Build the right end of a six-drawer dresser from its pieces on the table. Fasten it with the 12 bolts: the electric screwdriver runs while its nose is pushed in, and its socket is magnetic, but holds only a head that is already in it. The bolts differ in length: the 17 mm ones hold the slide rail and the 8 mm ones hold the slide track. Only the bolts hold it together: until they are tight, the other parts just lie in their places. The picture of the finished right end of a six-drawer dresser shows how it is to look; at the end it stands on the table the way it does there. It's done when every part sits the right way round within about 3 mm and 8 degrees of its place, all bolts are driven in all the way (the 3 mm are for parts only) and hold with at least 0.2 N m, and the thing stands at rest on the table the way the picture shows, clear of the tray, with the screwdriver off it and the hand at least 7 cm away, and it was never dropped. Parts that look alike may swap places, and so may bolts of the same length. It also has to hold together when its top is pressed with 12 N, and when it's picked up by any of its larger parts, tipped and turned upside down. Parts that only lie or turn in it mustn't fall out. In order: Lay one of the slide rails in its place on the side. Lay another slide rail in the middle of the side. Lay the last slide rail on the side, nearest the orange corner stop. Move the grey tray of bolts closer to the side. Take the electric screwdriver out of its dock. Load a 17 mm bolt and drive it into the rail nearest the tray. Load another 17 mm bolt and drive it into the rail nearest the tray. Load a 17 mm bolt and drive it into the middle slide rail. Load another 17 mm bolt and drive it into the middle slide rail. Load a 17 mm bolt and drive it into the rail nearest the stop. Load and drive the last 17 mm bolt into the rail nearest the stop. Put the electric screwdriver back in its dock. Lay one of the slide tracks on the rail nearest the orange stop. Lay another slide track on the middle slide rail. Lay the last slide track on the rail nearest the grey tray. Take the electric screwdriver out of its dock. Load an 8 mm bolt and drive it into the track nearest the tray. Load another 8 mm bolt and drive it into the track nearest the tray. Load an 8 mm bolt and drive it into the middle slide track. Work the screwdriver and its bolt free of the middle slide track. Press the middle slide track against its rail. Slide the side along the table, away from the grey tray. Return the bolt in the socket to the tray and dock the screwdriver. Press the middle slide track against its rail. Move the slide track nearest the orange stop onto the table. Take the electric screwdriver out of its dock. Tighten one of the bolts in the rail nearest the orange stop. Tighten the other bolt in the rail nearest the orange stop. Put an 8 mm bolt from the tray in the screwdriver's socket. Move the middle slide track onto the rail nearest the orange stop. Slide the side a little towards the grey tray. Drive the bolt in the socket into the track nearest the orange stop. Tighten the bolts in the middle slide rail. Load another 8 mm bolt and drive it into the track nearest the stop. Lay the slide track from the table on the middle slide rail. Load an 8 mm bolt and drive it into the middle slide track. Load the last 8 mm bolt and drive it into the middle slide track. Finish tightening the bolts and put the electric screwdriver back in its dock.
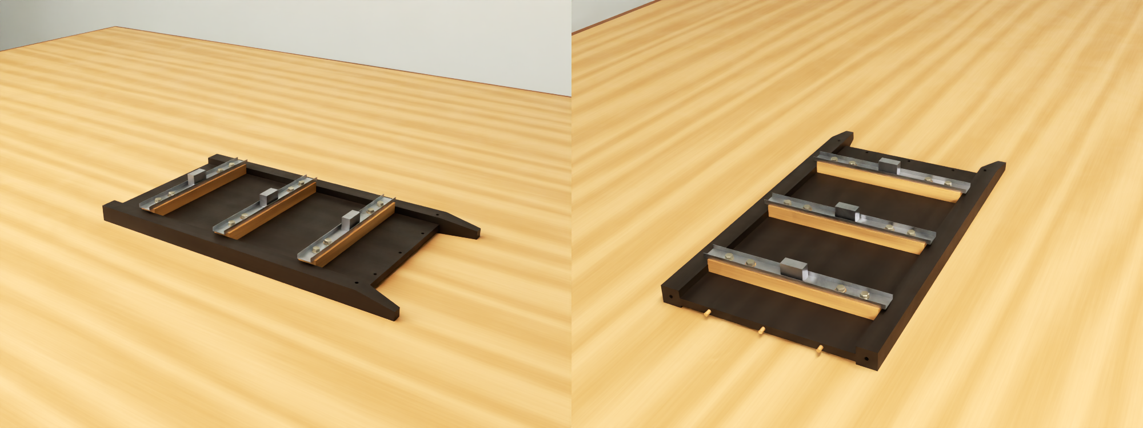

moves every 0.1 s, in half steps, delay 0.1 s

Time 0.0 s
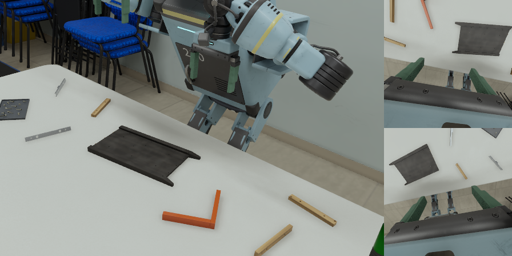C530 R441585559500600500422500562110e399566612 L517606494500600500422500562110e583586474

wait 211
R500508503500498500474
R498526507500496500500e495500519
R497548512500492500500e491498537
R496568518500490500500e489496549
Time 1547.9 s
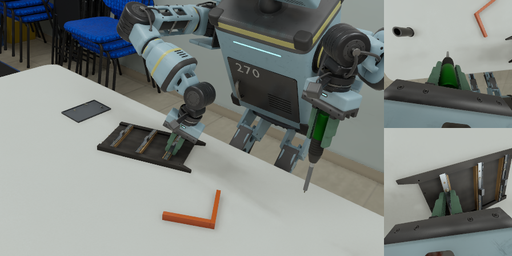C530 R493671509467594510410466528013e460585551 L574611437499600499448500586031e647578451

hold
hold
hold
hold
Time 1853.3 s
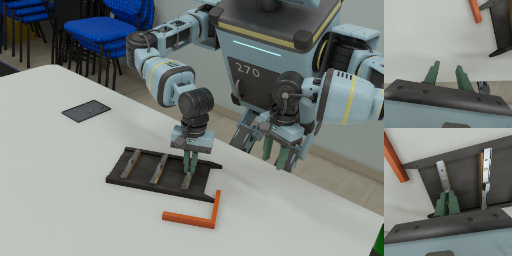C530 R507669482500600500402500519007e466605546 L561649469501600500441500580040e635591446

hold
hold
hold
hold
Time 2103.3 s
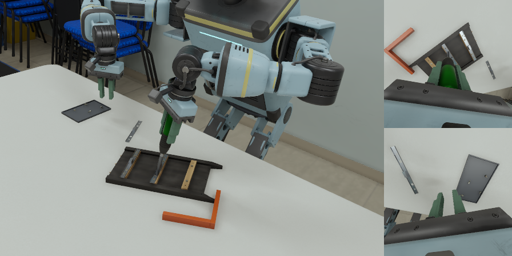C530 R434656564500600500402500519022e411595637 L490638475481598504449486585031e577588468

hold
hold
hold
hold
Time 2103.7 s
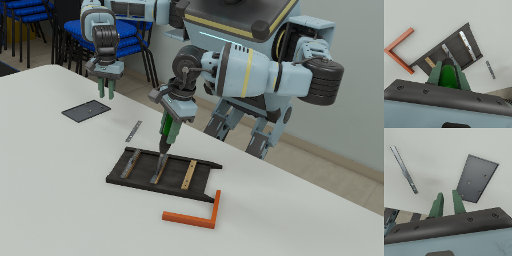C530 R434656564500600500402500519022e411595637 L490638475481598504449486585031e577588468

hold
hold
hold
hold
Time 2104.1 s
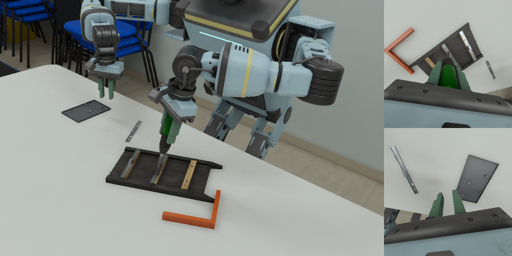C530 R434656564500600500402500519022e411595637 L490638475481598504449486585031e577588468

hold
hold
hold
hold
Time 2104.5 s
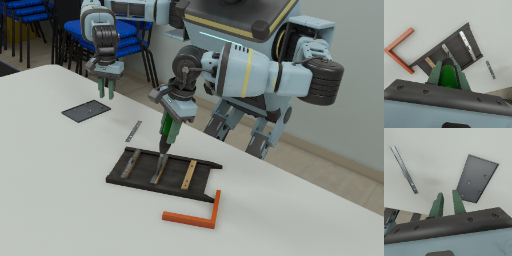C530 R434656564500600500402500519022e411595637 L490638475481598504449486585031e577588468

hold
hold
hold
hold
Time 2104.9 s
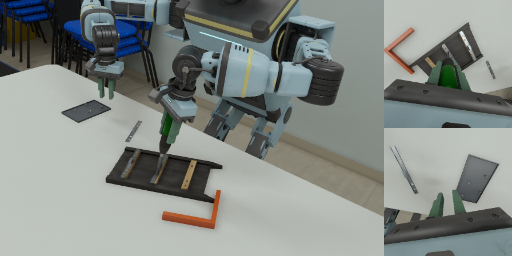C530 R434656564500600500402500519022e411595637 L490638475481598504449486585031e577588468

hold
hold
hold
hold
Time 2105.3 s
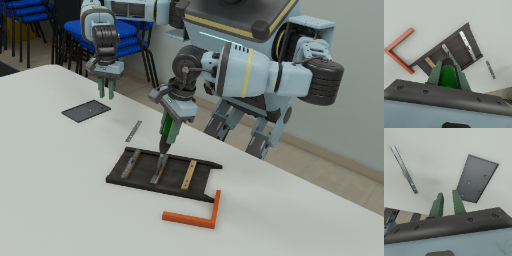C530 R434656564500600500402500519022e411595637 L490638475481598504449486585031e577588468

hold
hold
hold
hold
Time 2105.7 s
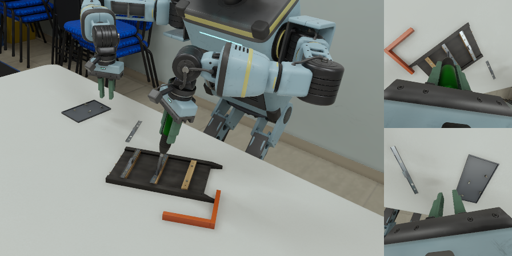C530 R434656564500600500402500519022e411595637 L490638475481598504449486585031e577588468

hold
hold
hold
hold
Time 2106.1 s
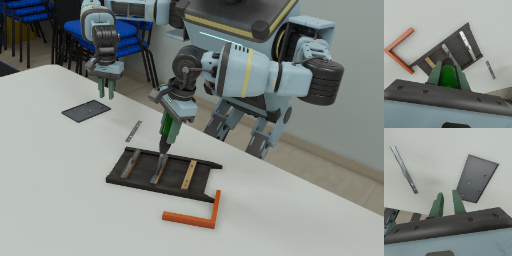C530 R434656564500600500402500519022e411595637 L490638475481598504449486585031e577588468

hold
hold
hold
hold
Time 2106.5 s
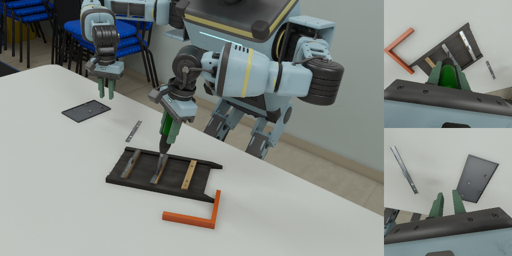C530 R434656564500600500402500519022e411595637 L490638475481598504449486585031e577588468

hold
hold
L504504499500500500500
L507504499501500504500
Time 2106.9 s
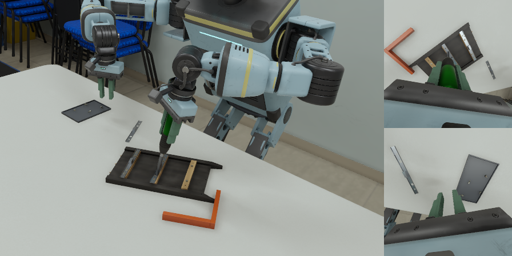C530 R434656564500600500402500519022e411595637 L490638475481598504449486585031e577588468

L507504499501500504500
L507506499500500503500
hold
hold
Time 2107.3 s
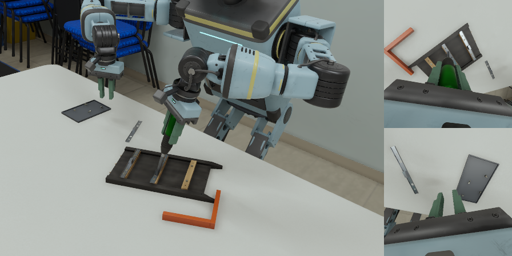C530 R434656564500600500402500519022e411595637 L491639475476597504449484585031e581589467

hold
hold
hold
hold
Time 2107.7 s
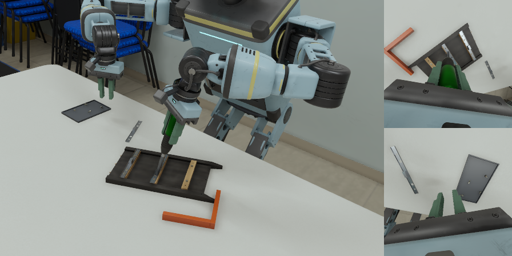C530 R434656564500600500402500519022e411595637 L491639475476597504449484585031e581589467

hold
hold
hold
hold
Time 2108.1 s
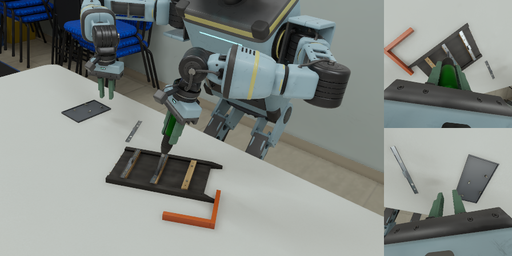C530 R434656564500600500402500519022e411595637 L491639475476597504449484585031e581589467

hold
hold
hold
hold
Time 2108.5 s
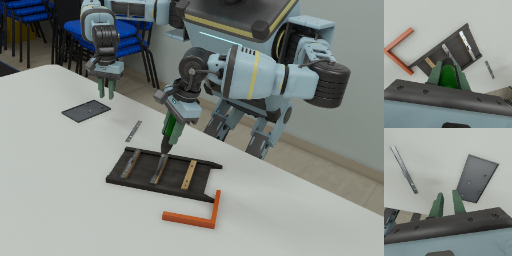C530 R434656564500600500402500519022e411595637 L491639475476597504449484585031e581589467

hold
hold
hold
hold
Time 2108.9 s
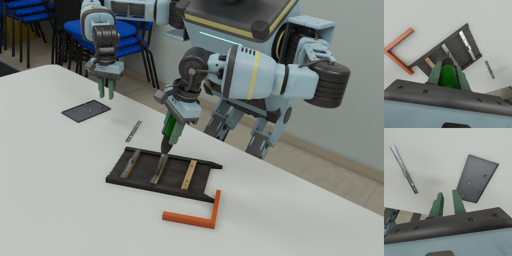C530 R434656564500600500402500519022e411595637 L491639475476597504449484585031e581589467

hold
hold
hold
hold
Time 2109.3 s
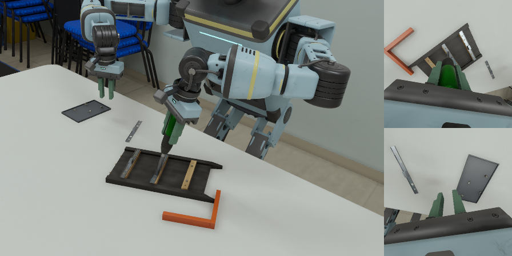C530 R434656564500600500402500519022e411595637 L491639475476597504449484585031e581589467

hold
hold
hold
hold
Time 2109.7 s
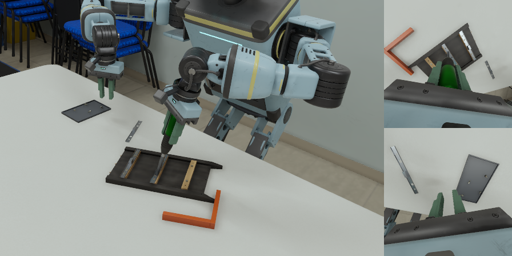C530 R434656564500600500402500519022e411595637 L491639475476597504449484585031e581589467

hold
L504504499500500500500
L506504498501500502500
L508504497502500503500
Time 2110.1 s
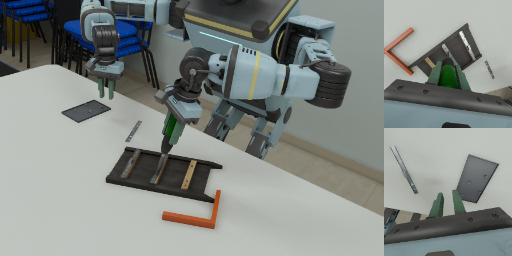C530 R434656564500600500402500519022e411595637 L492639475475597505450483585031e582589467

L507506499501500504500e514498499
hold
L503504500
hold
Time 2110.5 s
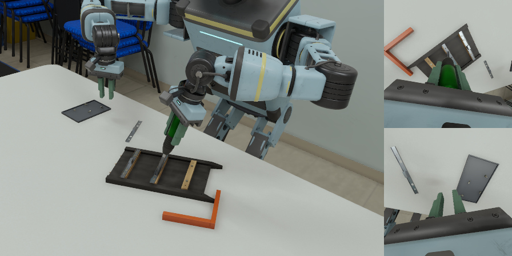C530 R434656564500600500402500519022e411595637 L493639475472596505450481584031e585589466

hold
hold
hold
hold
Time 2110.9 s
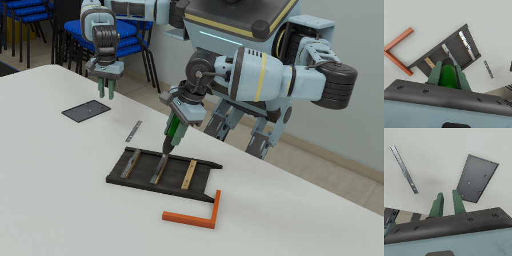C530 R434656564500600500402500519022e411595637 L493639475472596505450481584031e585589466

hold
hold
hold
hold
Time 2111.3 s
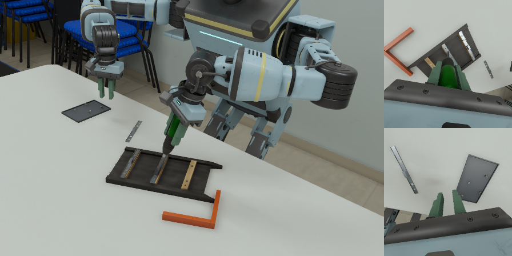C530 R434656564500600500402500519022e411595637 L493639475472596505450481584031e585589466

hold
hold
hold
hold
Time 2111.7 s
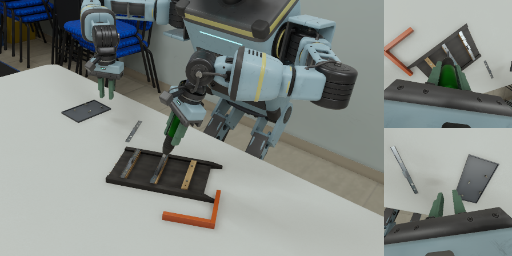C530 R434656564500600500402500519022e411595637 L493639475472596505450481584031e585589466

hold
hold
hold
hold
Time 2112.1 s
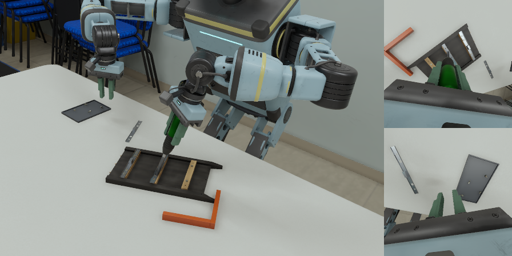C530 R434656564500600500402500519022e411595637 L493639475472596505450481584031e585589466

hold
hold
hold
L502504499
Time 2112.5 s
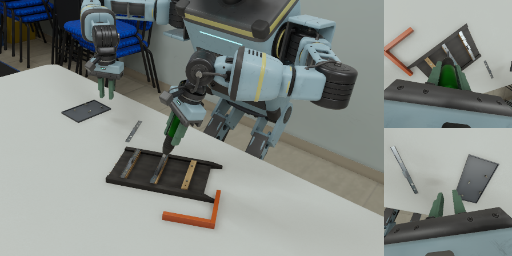C530 R434656564500600500402500519022e411595637 L493639475472596505450481584031e585589466

L503506498501502502500
L506506498
L506506498501500504500
L506506498
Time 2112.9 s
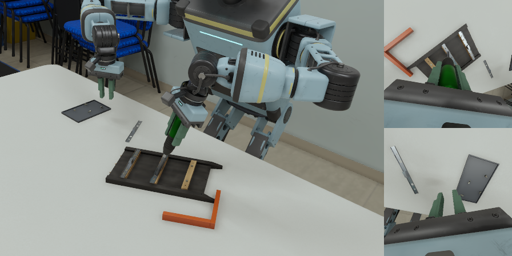C530 R434656564500600500402500519022e411595637 L493639474470595506451479585031e587590466

hold
hold
hold
hold
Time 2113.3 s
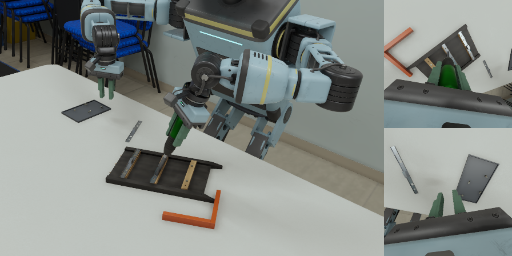C530 R434656564500600500402500519022e411595637 L494639474468595506451478584031e588590466

hold
hold
hold
hold
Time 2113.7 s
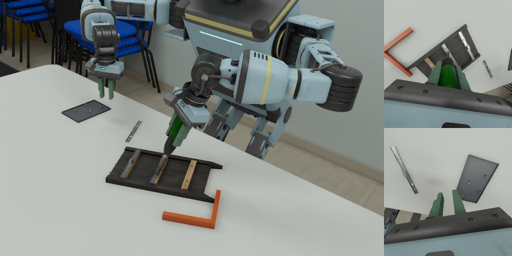C530 R434656564500600500402500519022e411595637 L494639474468595506451478584031e588590466

hold
hold
hold
hold
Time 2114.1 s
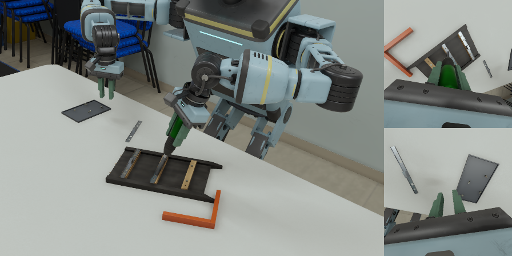C530 R434656564500600500402500519022e411595637 L494639474468595506451478584031e588590466

hold
hold
hold
hold
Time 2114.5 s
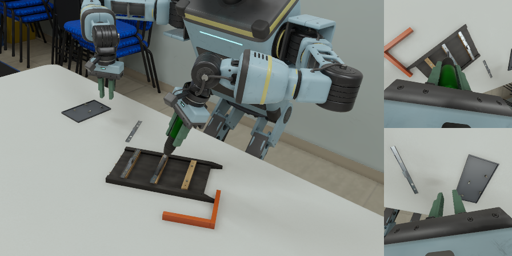C530 R434656564500600500402500519022e411595637 L494639474468595506451478584031e588590466

hold
hold
hold
hold
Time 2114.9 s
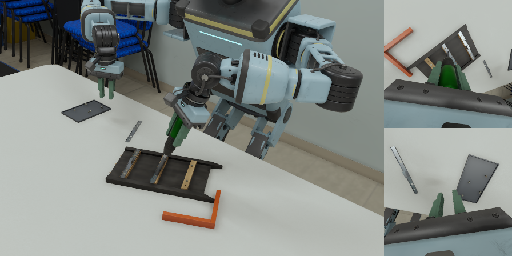C530 R434656564500600500402500519022e411595637 L494639474468595506451478584031e588590466

hold
hold
hold
hold
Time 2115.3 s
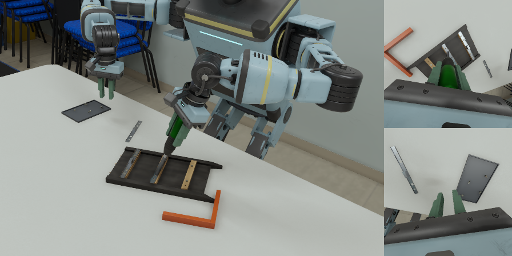C530 R434656564500600500402500519022e411595637 L494639474468595506451478584031e588590466

hold
hold
hold
hold
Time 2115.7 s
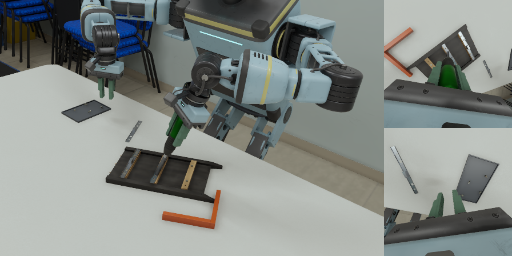C530 R434656564500600500402500519022e411595637 L494639474468595506451478584031e588590466

hold
hold
hold
hold
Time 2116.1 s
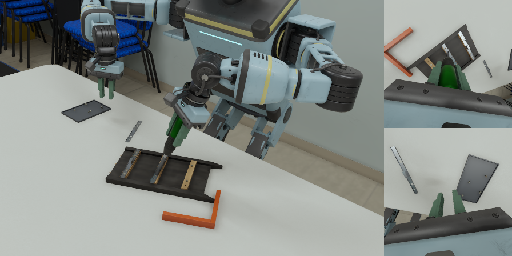C530 R434656564500600500402500519022e411595637 L494639474468595506451478584031e588590466

hold
hold
hold
hold
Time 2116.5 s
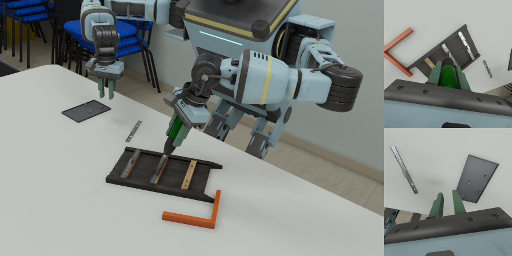C530 R434656564500600500402500519022e411595637 L494639474468595506451478584031e588590466

hold
hold
hold
hold
